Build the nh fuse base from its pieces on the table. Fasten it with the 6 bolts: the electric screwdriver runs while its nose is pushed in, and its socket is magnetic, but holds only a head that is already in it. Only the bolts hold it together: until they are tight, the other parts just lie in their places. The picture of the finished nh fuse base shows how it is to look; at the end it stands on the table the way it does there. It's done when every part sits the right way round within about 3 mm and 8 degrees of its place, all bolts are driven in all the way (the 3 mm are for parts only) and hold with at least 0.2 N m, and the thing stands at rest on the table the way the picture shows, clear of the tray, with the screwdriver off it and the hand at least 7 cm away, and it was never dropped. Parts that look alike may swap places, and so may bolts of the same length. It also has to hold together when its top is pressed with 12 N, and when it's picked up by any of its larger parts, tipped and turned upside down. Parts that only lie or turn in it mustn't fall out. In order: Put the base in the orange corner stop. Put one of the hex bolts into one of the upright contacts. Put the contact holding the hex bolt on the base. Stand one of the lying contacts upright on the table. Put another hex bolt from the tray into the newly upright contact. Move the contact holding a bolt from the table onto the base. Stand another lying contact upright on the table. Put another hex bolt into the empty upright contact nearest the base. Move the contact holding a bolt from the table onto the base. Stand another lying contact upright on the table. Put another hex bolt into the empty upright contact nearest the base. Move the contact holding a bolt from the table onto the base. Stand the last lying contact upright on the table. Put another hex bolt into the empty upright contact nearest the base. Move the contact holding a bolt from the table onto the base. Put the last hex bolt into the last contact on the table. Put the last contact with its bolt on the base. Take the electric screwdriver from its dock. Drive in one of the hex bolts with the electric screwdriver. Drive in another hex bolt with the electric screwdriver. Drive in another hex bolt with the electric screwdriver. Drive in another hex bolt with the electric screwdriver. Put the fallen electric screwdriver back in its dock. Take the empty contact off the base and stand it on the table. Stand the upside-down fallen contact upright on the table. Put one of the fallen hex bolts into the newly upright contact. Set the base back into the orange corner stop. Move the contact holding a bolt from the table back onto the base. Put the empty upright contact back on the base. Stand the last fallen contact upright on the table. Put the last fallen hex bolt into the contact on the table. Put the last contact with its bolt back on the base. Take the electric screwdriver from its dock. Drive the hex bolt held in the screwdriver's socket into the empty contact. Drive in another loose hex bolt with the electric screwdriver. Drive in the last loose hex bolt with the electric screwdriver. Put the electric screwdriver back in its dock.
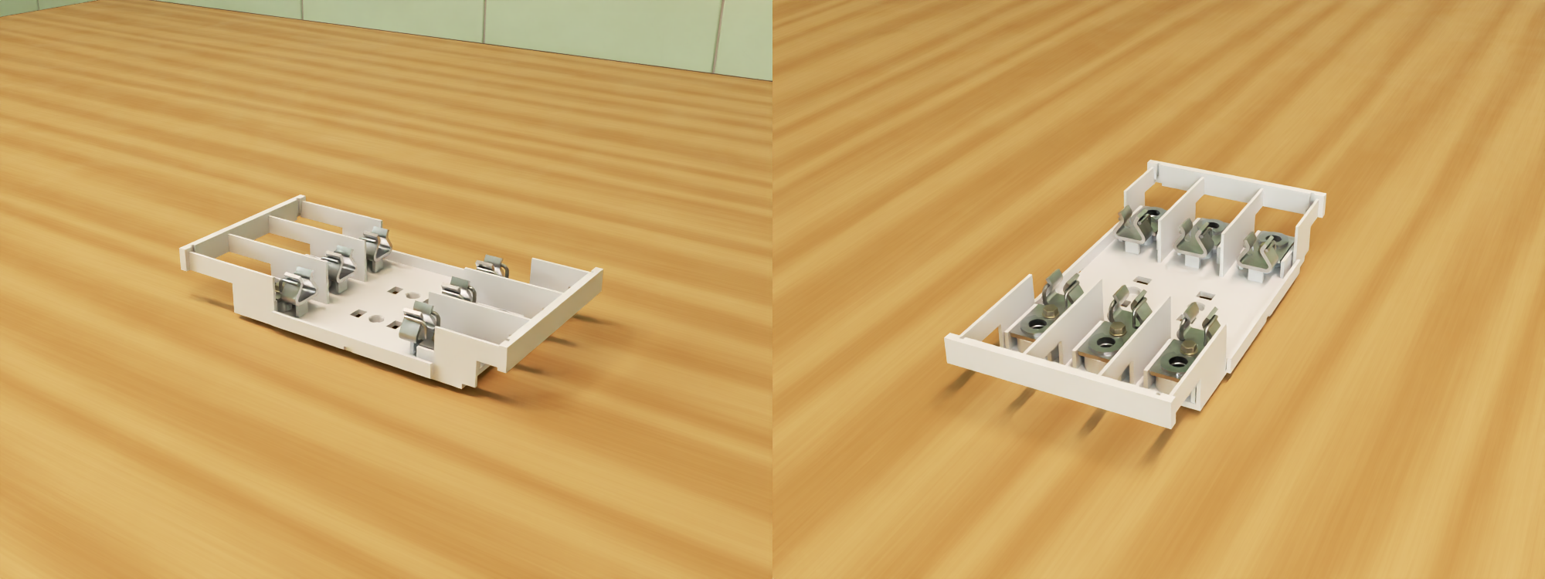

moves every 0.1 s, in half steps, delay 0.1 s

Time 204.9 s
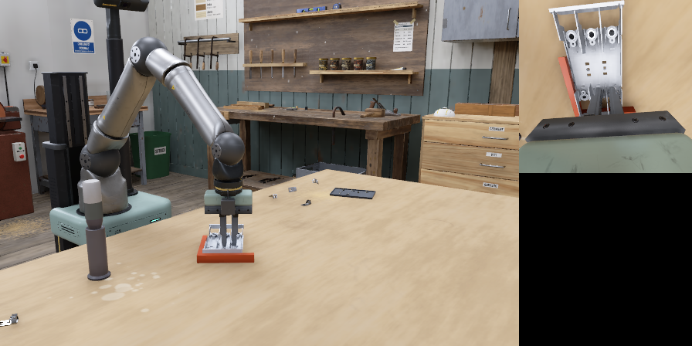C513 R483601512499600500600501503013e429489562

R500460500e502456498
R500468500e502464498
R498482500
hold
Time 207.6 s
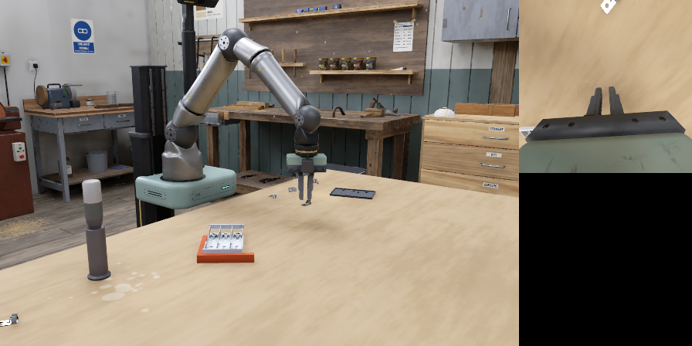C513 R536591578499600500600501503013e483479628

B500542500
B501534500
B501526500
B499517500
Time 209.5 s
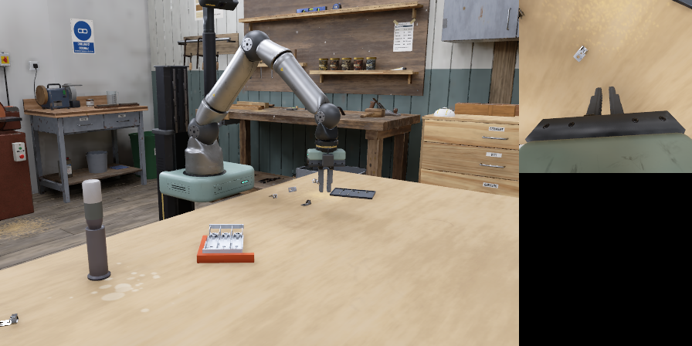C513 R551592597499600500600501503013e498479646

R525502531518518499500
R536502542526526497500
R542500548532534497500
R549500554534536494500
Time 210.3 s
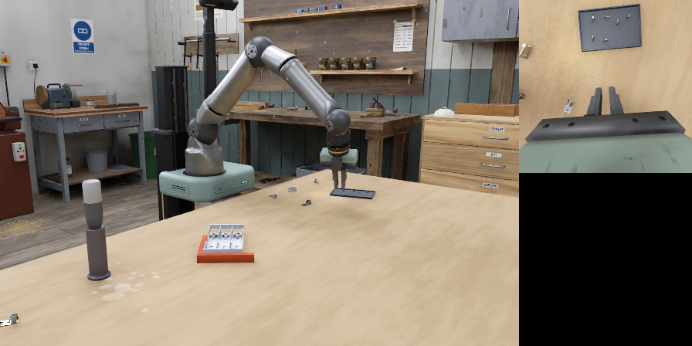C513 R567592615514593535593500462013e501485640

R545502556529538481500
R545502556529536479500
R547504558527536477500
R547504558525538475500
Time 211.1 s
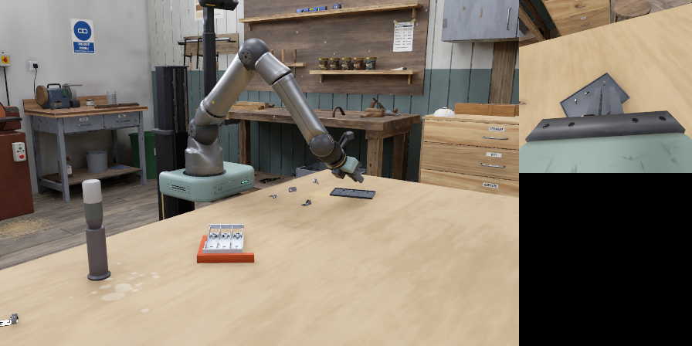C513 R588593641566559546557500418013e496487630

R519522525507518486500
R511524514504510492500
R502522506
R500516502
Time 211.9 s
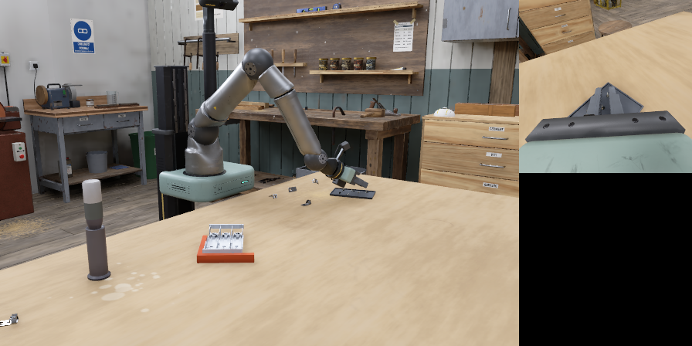C513 R593599647579548539544500410013e499495625

hold
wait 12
R502506502
R508516504500496500500
R510522504500494500500
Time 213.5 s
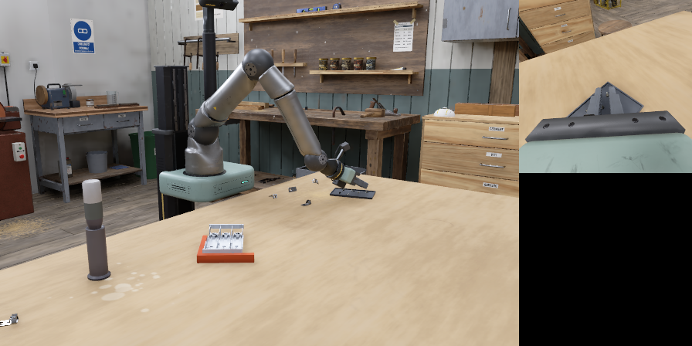C513 R594600647579548539544500410013e500495624

R508518502
R504508502
R502506500500498500500
R502504500
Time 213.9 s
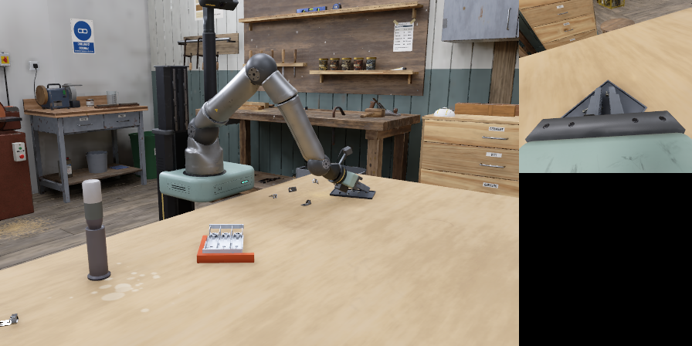C513 R595603648578548541546500411013e502499623

R502504500
R502504502
hold
R502502500
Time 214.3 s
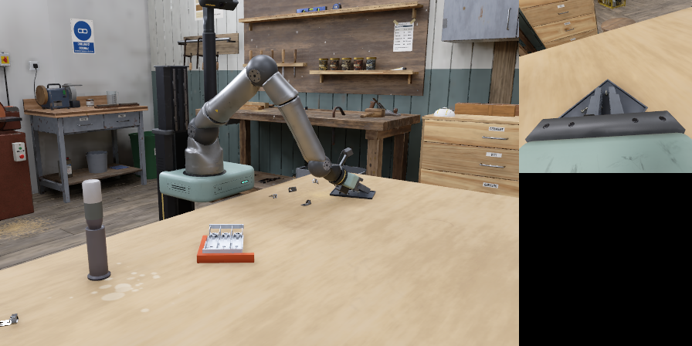C513 R596604648578548541547500412013e503500623

hold
hold
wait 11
R500502500500500500497
hold
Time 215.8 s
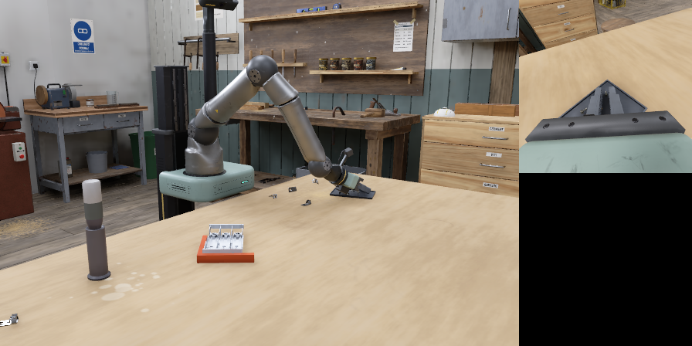C513 R596604648578547541547500412013e503500623

R500502500500500500497
hold
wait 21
R500498500
R500484500
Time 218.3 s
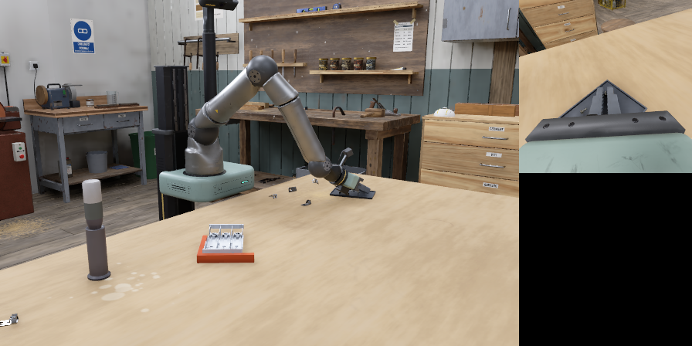C513 R596604648578547542547500412006e503500623

R500468502
R500454502
R502446500
R500448500
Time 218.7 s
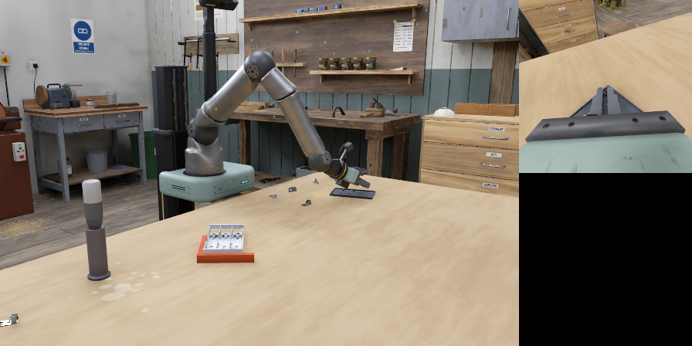C513 R596596648578547541547500412006e499493626

R498460500
R498478500
R500494500
hold
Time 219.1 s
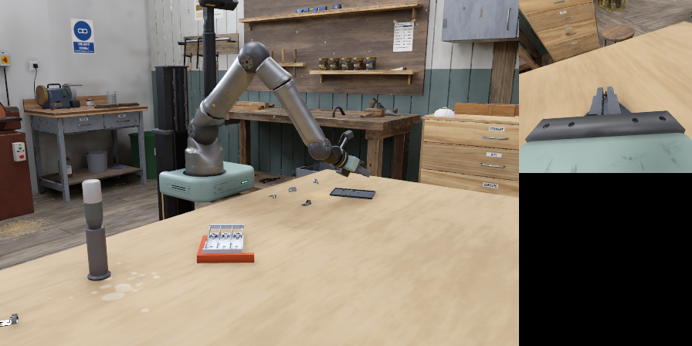C513 R596589648578547541547500412006e496489628

hold
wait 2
B500495500
B500487500
B500477500
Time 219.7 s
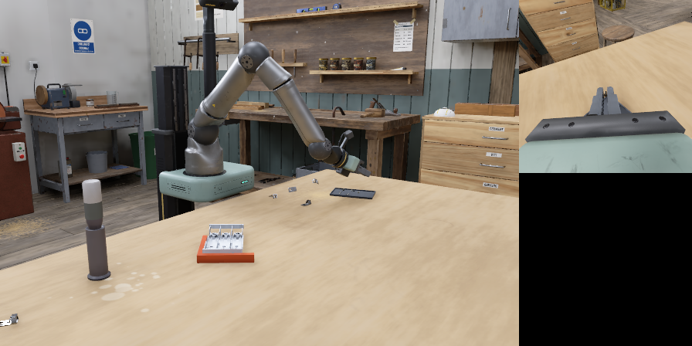C513 R595589647578547541547500412006e495489626

B500468501
B500460501
B500453500
B500447500
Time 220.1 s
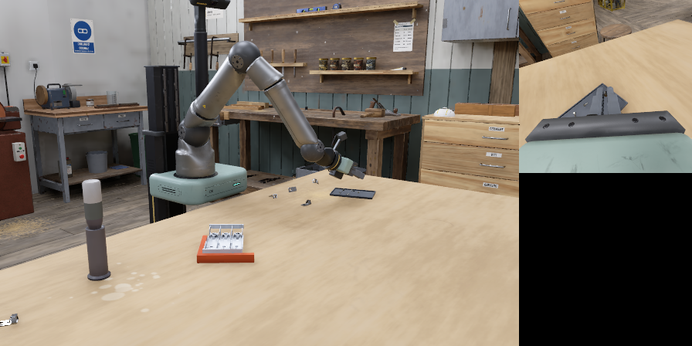C513 R587589637578547542547500412006e487489617

B500442501
B500438501
B499435501
B499433501
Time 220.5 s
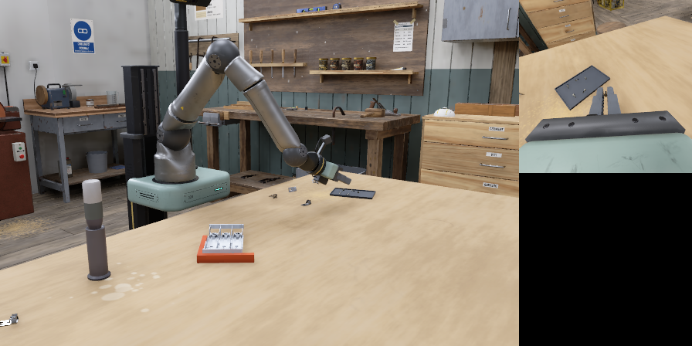C513 R571589618578547542547500412006e471489597

B500433501
B500435501
B499438501
B499441501
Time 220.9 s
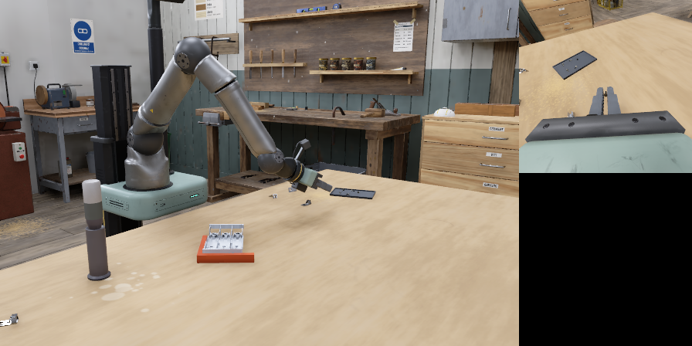C513 R552589595577547542548500412006e453489574

B500445501
B499451500
B499458500
B500467501
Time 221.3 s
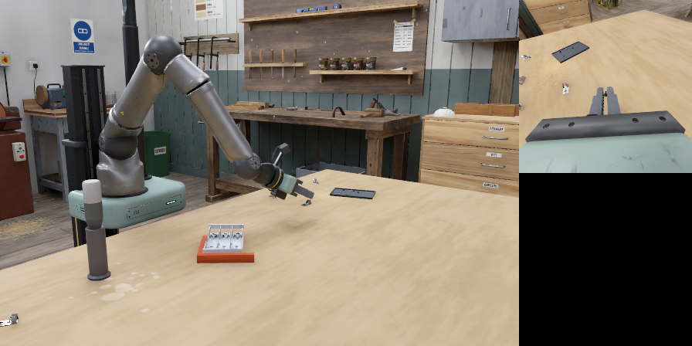C513 R536589576577547542548500412006e437489555

B500475501
B500484500
B500493500
hold
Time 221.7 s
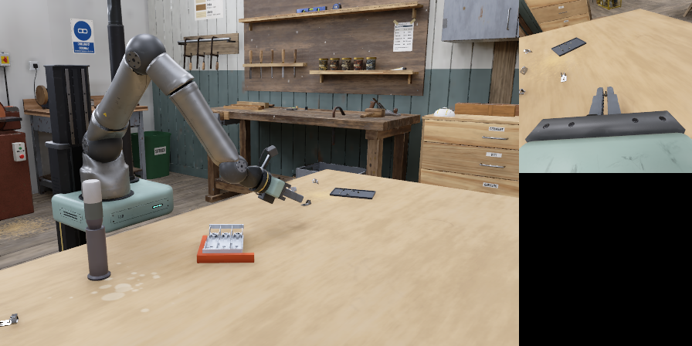C513 R529589567577547542548500412006e430489546

hold
hold
hold
hold
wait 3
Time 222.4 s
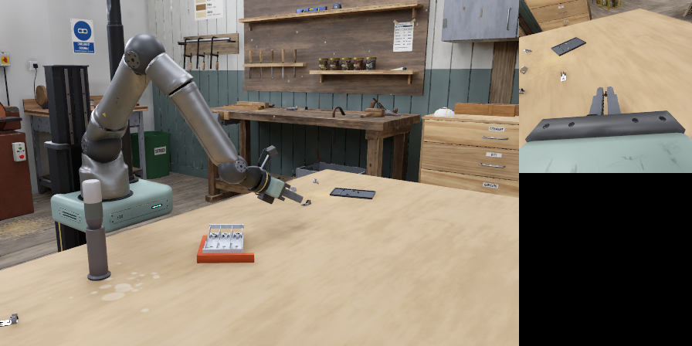C513 R529589567577547542548500412006e429489546

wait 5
R495500488498494502500
R484500465496484506500
R475500441494476508500
R469502427492468510500
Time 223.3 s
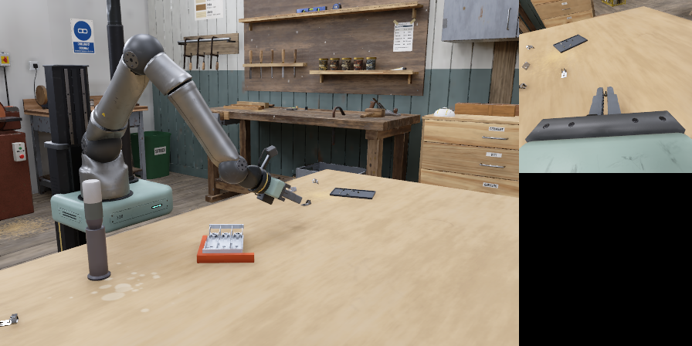C513 R527589562572550547555499417006e428490544

R464504422489464513500
R464504418487462515500
R464506414487460515500
R464508414487460513500
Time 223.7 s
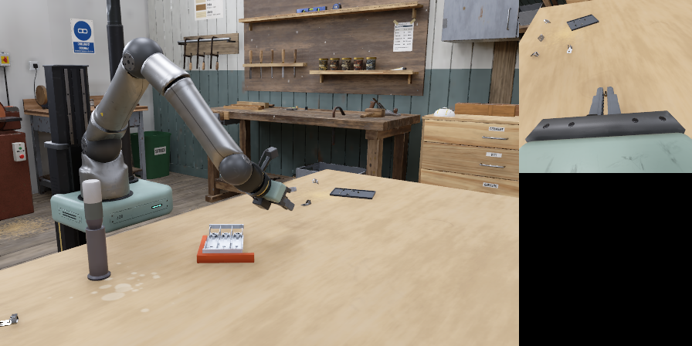C513 R520590546555560559573499432006e430493542

R466508415486462509500
R468508415484462509500
R466508413482460507500
R464506416482460505500
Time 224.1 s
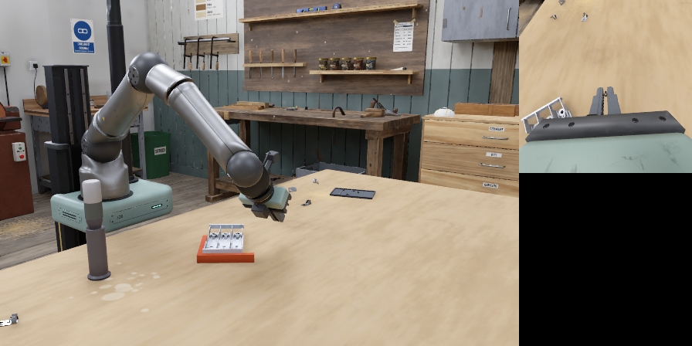C513 R512591526531570564590500457006e434502537

R462504418484462505500
R462502418484462505500
R462502420482462503500
R460502422482460501500
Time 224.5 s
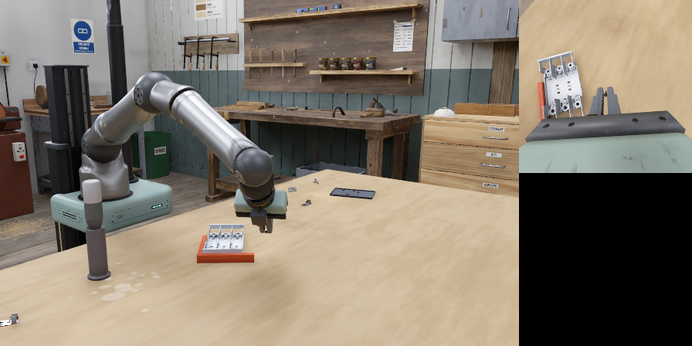C513 R504592507509579561599500486006e438514531

R458502424482460499500
R454502424482460497500
R447502428482458497500
R443502433482458495500
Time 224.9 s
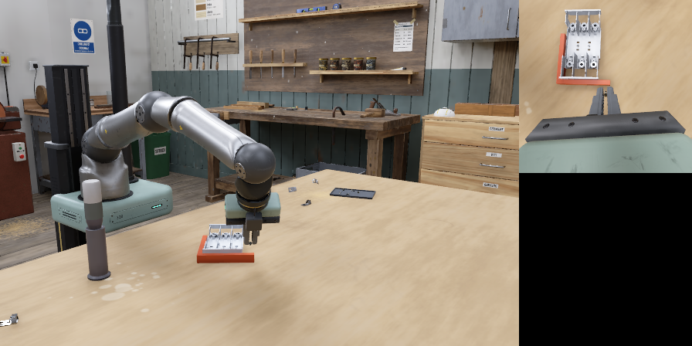C513 R493592487491588547598499521006e439525527

R437504433482460495500
R433506435484462493500
R431506439484462493500
R427502443484462491500
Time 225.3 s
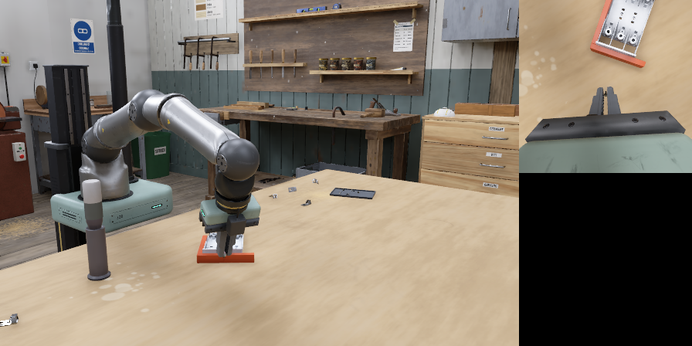C513 R479594473483594531587499550006e433519525

R422500448486462491500
R416500450488464491500
R416500454487464489500
R418502460487464487500
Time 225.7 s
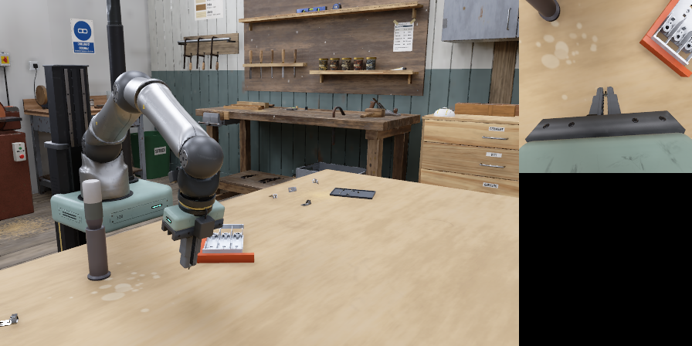C513 R463594463484597518572499570006e426510525

R420504466489464486500
R418502468491464486500
R414500468491464486500
R414502466493464486500
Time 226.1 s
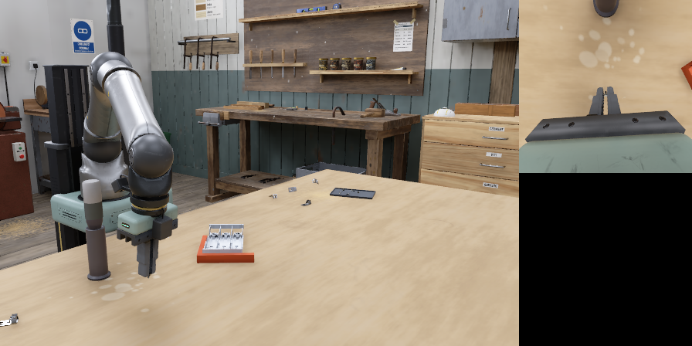C513 R445594454491599507549499587006e413500524

R414504462495466484500
R412502462495466484500
R416502464495466484500
R422502462497466484500
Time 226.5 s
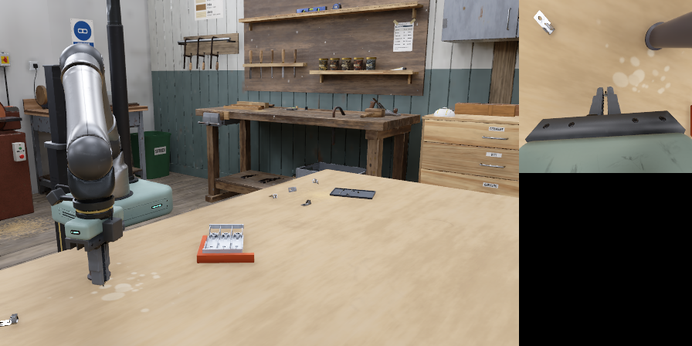C513 R425595446502600501523498597006e397496522

R420502462499466484500
R414502464499464484500
R414502464499466484500
R418502464501466484500
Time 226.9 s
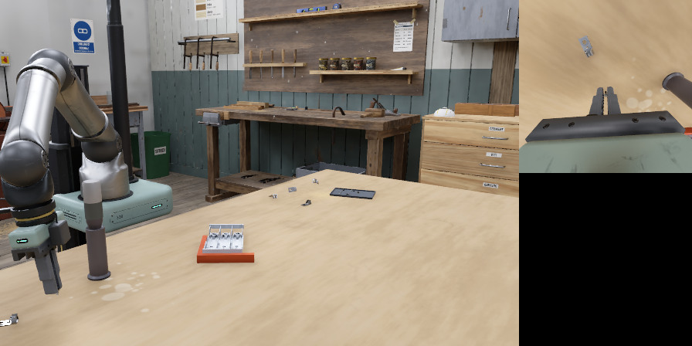C513 R404595437515599503493499600006e376502516

R429504469501470486500
R445514479502478490500
R465520490502486494500
R486524497
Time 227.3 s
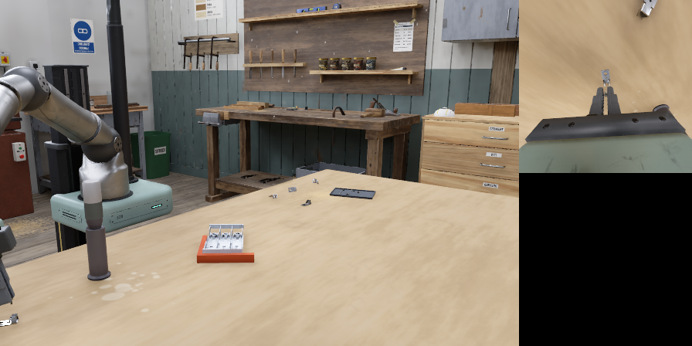C513 R391596431523597507474499597006e368511512

R496520500500498500500
R500514502
R500508500
R500504498
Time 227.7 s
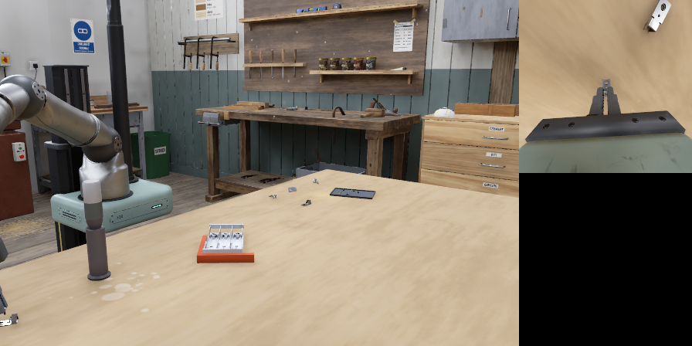C513 R389601431524597509471499596006e366514511

hold
hold
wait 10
R500502500
R500508502498500498500
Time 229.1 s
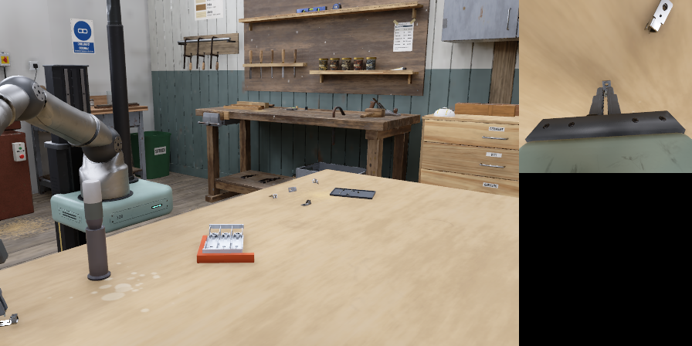C513 R389601431524597509471499596006e367514510

R502516506496500498500
R504516506494500498500
R504510502
R500502500
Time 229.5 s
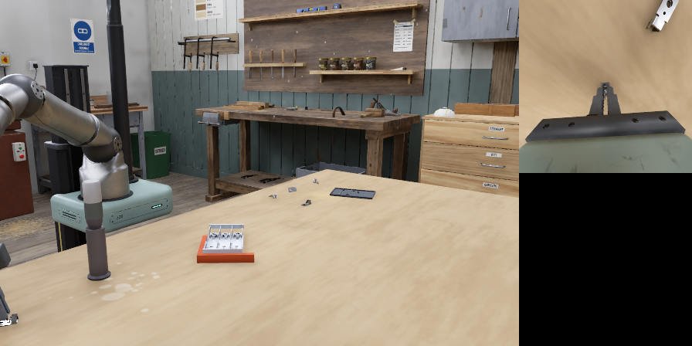C513 R389604432525597506471502596006e365513511

hold
hold
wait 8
R502500502
hold
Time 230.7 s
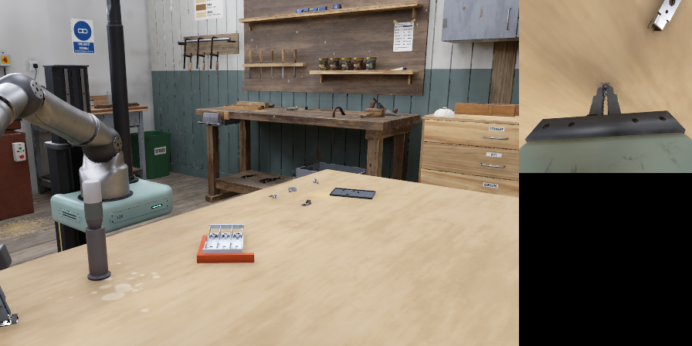C513 R390604432525597506471502596006e365513511

hold
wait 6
B500499499
hold
hold
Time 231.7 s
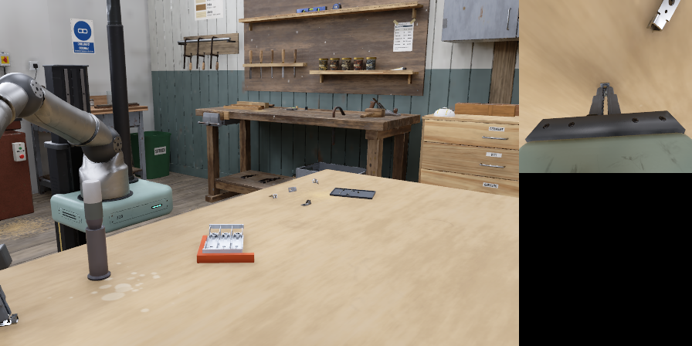C513 R389604432525597506471502596006e365513511

hold
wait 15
R500504500
R500508500
hold
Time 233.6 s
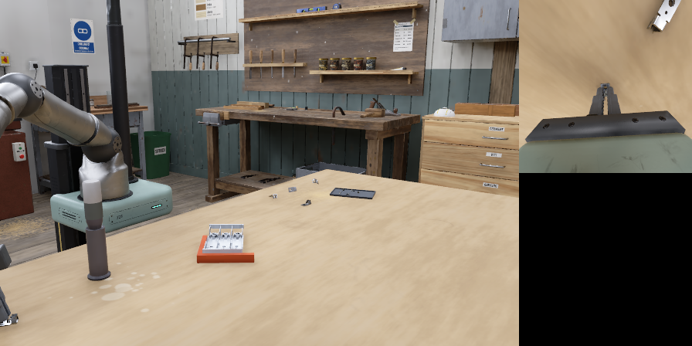C513 R389605432525597505471502596006e365513511

hold
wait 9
R500502500500500500507
hold
R500502500500500500530
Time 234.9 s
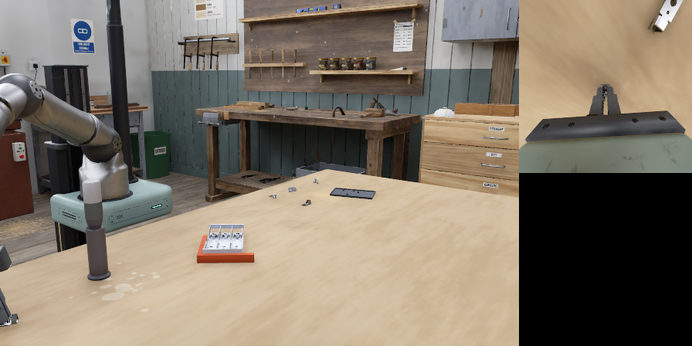C513 R389605432525597505471502596012e365513511

R500490500500506502500
R502478500500516504500
R504478500500538508500
R504490500501566512500
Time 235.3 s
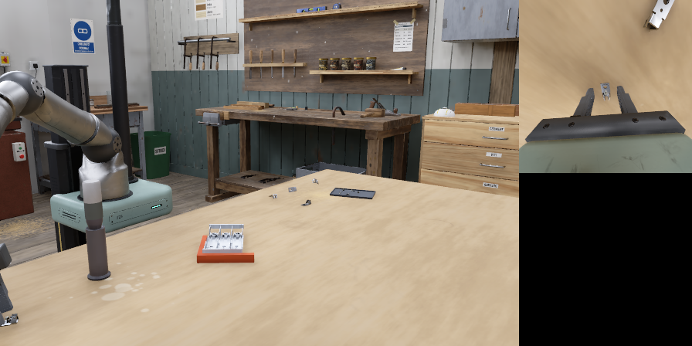C513 R389603432524597504477502597042e366511512

R502496502501582516500
R500496502505586518500
R502496502509586516500
R502498502509588514500
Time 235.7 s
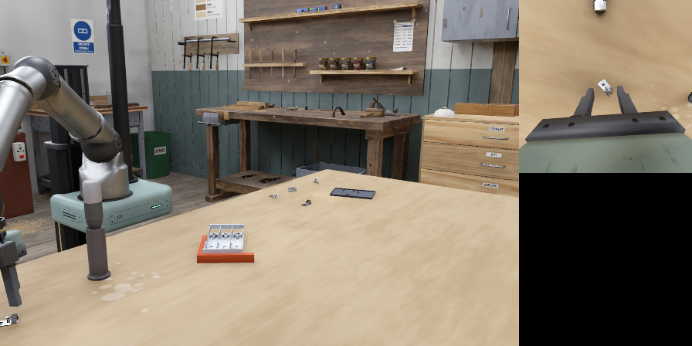C513 R390602432512599495534501594042e376503515

R500498502511584514500
R502500502513578511500
R502500500512564505500
R502498502508546504500
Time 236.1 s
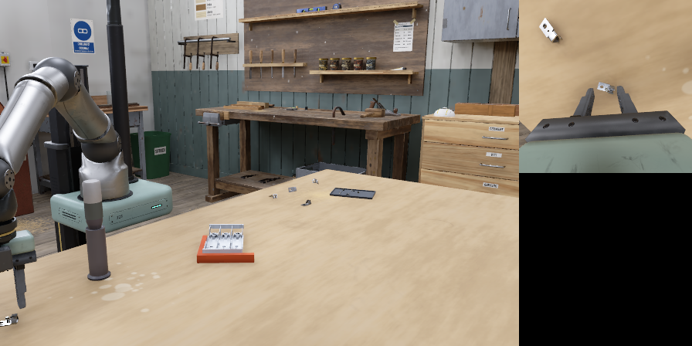C513 R390601432500600499584500555042e387505514

R500498502504528502500
R502500502504516502500
R500500500502510500500
R502500500500504500500
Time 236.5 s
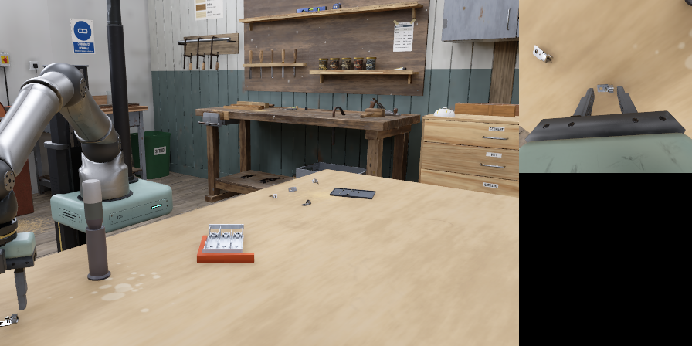C513 R391601432498600504595500531042e390508513

R498500500500502500500
R500500500
R500500500
hold
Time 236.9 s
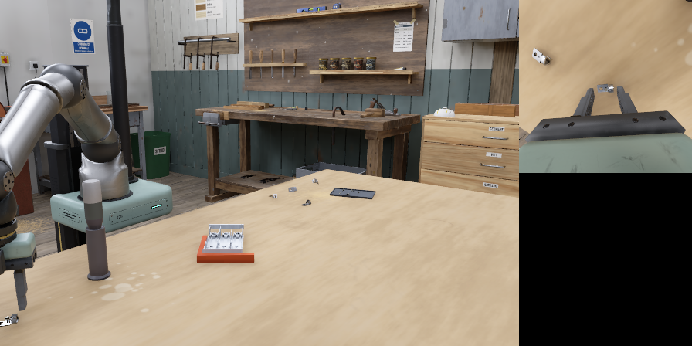C513 R391601432499600504596500529042e390508513

hold
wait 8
R500510500
R498524498
R498534498
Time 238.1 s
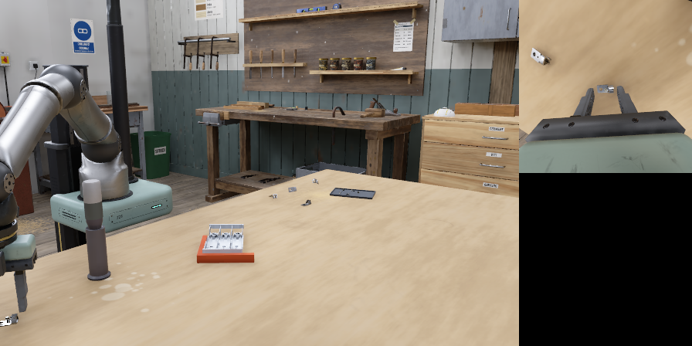C513 R390603432499600504596500529042e390509512

R500522498
R500508500
hold
hold
hold
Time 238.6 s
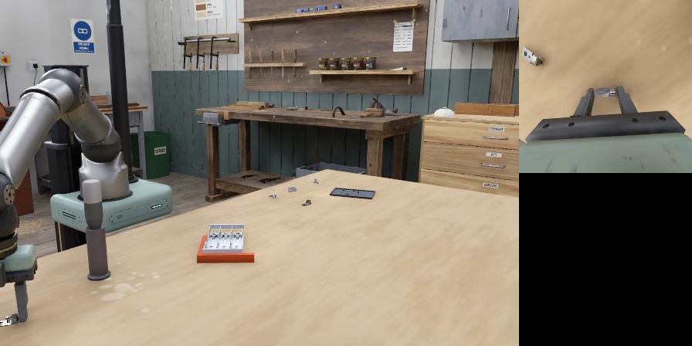C513 R390606432499600504596500529042e390511511

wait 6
R500502500
R500506500500500500497
hold
hold
R500502500500500500497
